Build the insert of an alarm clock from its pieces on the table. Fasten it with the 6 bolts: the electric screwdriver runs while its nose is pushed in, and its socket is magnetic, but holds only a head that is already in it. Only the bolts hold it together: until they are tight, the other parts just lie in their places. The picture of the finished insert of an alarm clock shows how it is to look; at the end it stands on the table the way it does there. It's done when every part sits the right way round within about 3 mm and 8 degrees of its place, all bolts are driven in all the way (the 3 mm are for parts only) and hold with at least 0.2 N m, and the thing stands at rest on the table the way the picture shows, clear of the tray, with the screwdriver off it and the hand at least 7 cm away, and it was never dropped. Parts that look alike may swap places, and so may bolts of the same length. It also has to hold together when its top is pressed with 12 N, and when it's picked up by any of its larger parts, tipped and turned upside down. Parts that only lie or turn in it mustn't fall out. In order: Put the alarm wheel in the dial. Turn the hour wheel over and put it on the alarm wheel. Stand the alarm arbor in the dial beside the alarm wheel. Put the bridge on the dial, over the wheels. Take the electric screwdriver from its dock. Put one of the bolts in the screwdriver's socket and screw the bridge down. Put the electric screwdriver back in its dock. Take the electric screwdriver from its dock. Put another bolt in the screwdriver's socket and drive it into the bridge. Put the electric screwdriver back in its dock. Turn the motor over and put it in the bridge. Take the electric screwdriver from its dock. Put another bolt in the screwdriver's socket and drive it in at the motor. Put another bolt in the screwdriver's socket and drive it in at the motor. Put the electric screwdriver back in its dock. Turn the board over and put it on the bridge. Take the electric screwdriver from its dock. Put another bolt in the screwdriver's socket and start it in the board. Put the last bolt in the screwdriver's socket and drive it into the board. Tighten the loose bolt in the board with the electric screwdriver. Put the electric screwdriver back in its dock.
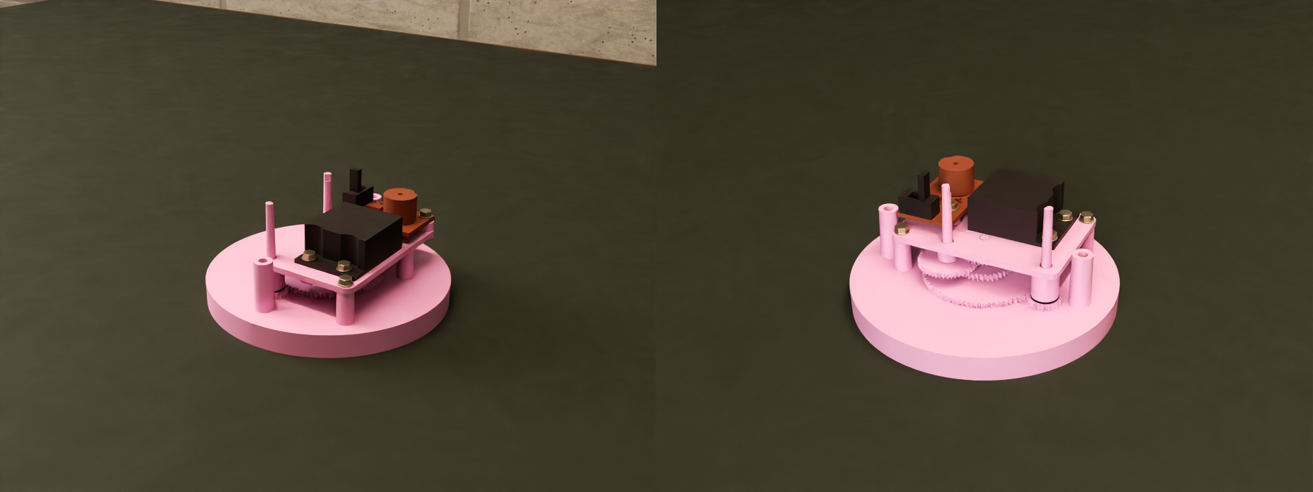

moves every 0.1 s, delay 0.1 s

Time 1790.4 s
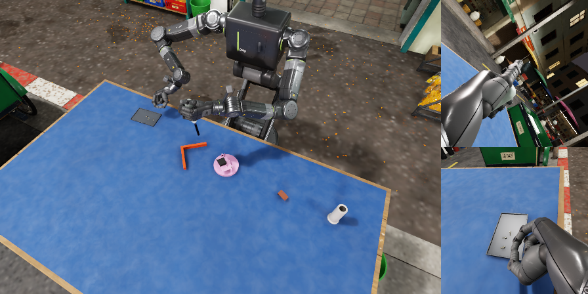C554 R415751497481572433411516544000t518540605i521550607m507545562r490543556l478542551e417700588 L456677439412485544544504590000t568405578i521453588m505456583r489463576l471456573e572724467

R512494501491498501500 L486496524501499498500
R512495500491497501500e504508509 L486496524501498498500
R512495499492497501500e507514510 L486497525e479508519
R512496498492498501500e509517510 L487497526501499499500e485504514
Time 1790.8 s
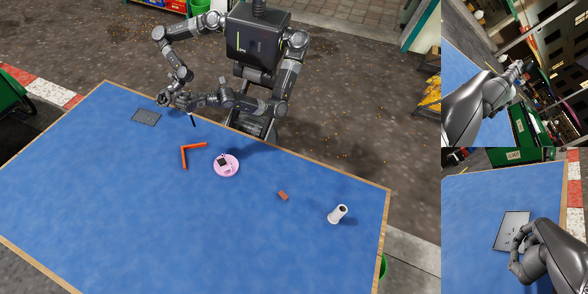C554 R419748497482563425410520538000t518540605i521550607m507545562r490543556l478542551e418703591 L449676450410486542542501591000t568405578i521453588m505456583r489463576l471456573e563729475

R512494499491498502500e509516511 L488496525501499498500e488501510
R511494500491498502500e509515512 L488498524501498498500e487502509
R511493499492498501500e510515512 L486498523e486500509
R511494499492498501500e511516512 L485497524501499498500e486499509
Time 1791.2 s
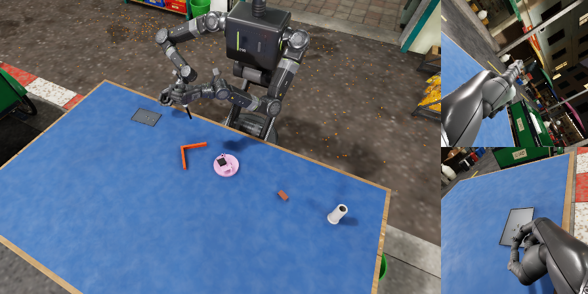C554 R424746496483553417408522533000t518540605i521550607m507545562r490543556l478542551e422710596 L443676460409487540540499592000t568405578i521453588m505456583r489463576l471456573e558729480

R512494500491498501500e512516513 L486497525501499498500e486498509
R513494500491498501500e513516513 L486497525501499498500e486498509
R511494500491498502500e513515512 L487497524501498498500e486497508
R511495499492498502500e514516512 L486497525e486495507
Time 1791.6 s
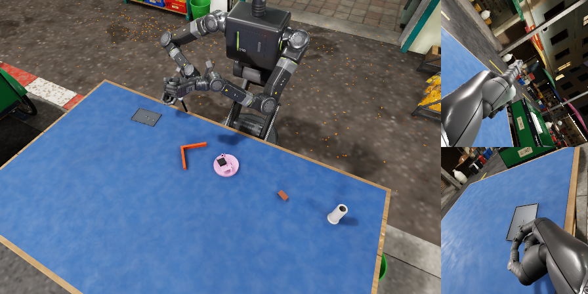C554 R428744495485543411407525527000t518540605i521550607m507545562r490543556l478542551e428717601 L437675470408488538539497592000t568405578i521453588m505456583r489463576l471456573e552729484

R511495500492498501500e515516512 L486496525501499498500e486494507
R512494500491498501500e516515513 L485496525501499498500e485493507
R512495500491498501500e518516513 L485496526501499498500e485492506
R511495499491498501500e519516513 L486496525500498498500e485491505
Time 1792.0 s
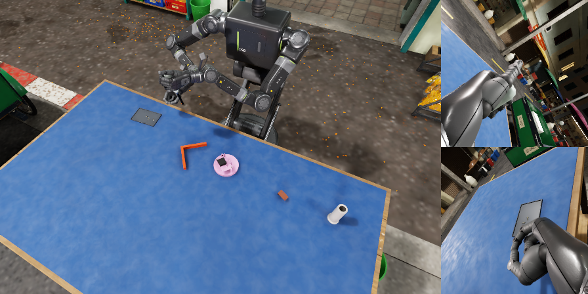C554 R433741495487531406406526521000t518540605i521550607m507545562r490543556l478542551e434724605 L430675480407489536537495593000t568405578i521453588m505456583r489463576l471456573e546726487

R511495499492498502500e520516512 L487497523501498498500e487491504
R511495499492498502500e521516512 L489498521e489490501
R511495499491498501500e523516512 L491499517e492490498
R511495499491498501500e526516512 L494500513500500498500e494491497
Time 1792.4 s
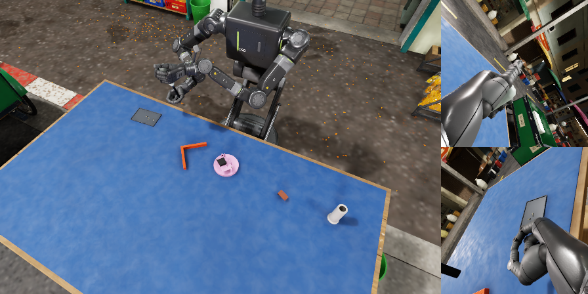C554 R437739494490520402405526515000t518540605i521550607m507545562r490543556l478542551e444731610 L425674489407490534535493593000t568405578i521453588m505456583r489463576l471456573e541723488

R511495499491498501500e528516511 L497502509e497494497
R511495498491498501500e530516510 L500504506e500497497
R510495498492498502500e532516510 L502507504e503500496
R511495498492498502500e535516509 L503509502e504501496
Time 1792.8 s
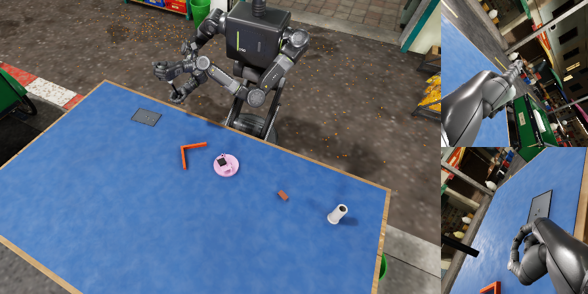C554 R441737494492507401404527509000t518540605i521550607m507545562r490543556l478542551e456738613 L423676493406491534535492593000t568405578i521453588m505456583r489463576l471456573e541722487

R512496499492498501500e539515508 L503510502e505502495
R511496499492498501500e538514506 L503509501e505500495
R509496499493498501500e536511504 L503507500e504498494
R506497499495499501500 L502504499e502498495
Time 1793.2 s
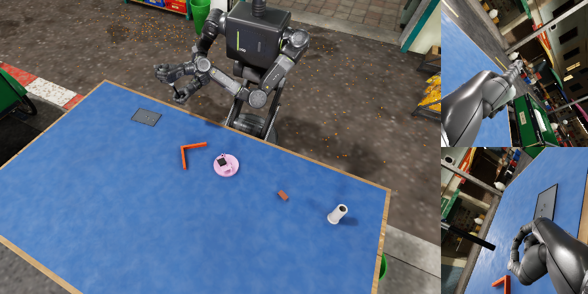C554 R445735493495496400403525503000t518540605i521550607m507545562r490543556l478542551e472744615 L424680494406491534535492593000t568405578i521453588m505456583r489463576l471456573e544722485

Le500498498
L500499500e499498499
hold
L501499500500499500500
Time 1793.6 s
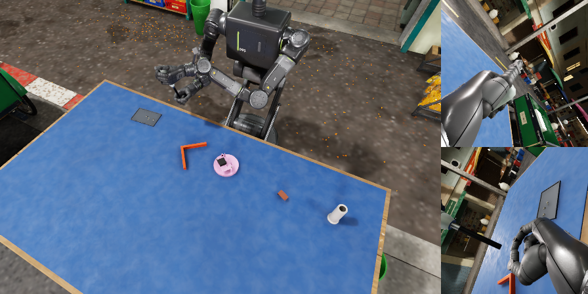C554 R446735493496492400403525502000t518540605i521550607m507545562r490543556l478542551e474744616 L424681494406492534535492593000t568405578i521453588m505456583r489463576l471456573e544722484

hold
R502499499
hold
L501498500
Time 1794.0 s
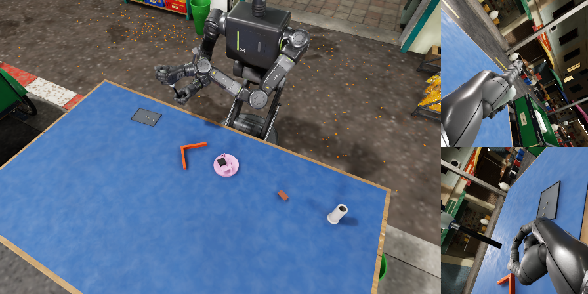C554 R447735493496493400403525502000t518540605i521550607m507545562r490543556l478542551e474745615 L424681494406491533534492594000t568405578i521453588m505456583r489463576l471456573e544723485

hold
hold
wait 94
B501497500
B505487499
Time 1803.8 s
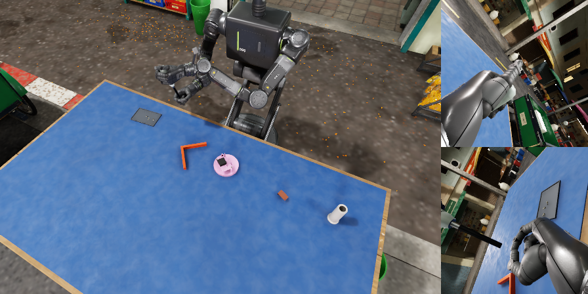C554 R446734493496493400403525502000t518540605i521550607m507545562r490543556l478542551e474745615 L424681494406491533534492594000t568405578i521453588m505456583r489463576l471456573e543722485

B510474498
B515462497
B518454497
B519450496
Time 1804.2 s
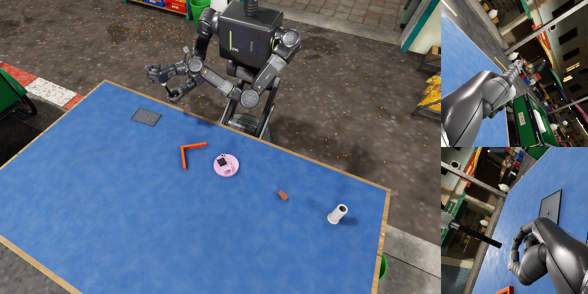C554 R426735496495493400403525503000t518540605i521550607m507545562r490543556l478542551e458745618 L404681497406491534535492593000t568405578i521453588m505456583r489463576l471456573e526722487

B518451496
B517456497
B513465498
B509476498
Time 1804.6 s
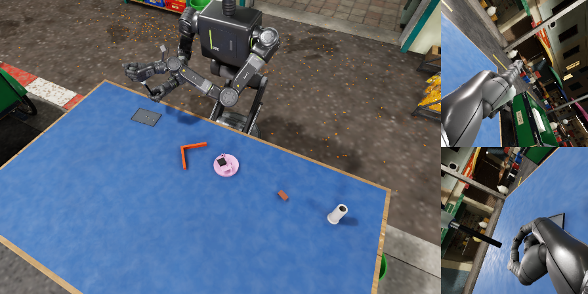C554 R407735499494493400403525504000t518540605i521550607m507545562r490543556l478542551e438745621 L385682500407491535536492593000t568405578i521453588m505456583r489463576l471456573e505723489

hold
hold
hold
hold
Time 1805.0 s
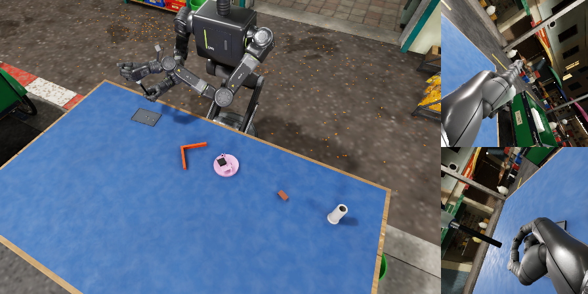C554 R406734499494493400403524504000t518540605i521550607m507545562r490543556l478542551e436745621 L384681500407491535536492593000t568405578i521453588m505456583r489463576l471456573e503723489

hold
hold
hold
hold
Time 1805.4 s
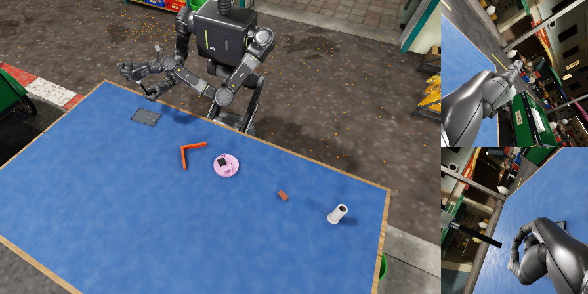C554 R405735499494493400403525504000t518540605i521550607m507545562r490543556l478542551e435745621 L383681501407491535536492593000t568405578i521453588m505456583r489463576l471456573e502722489

hold
R501499500
hold
hold
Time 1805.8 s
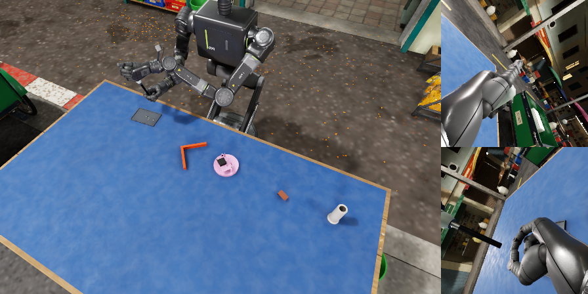C554 R405735499494493400403525504000t518540605i521550607m507545562r490543556l478542551e435745621 L383681501407491535536492593000t568405578i521453588m505456583r489463576l471456573e502722489

R501499499
hold
hold
hold
R501499500
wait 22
R501499500501499501500i500496497m500500501
R500499500502498502500t500500499i499501498m500499505r500498503l500499501e497498502 L502498499e501497496
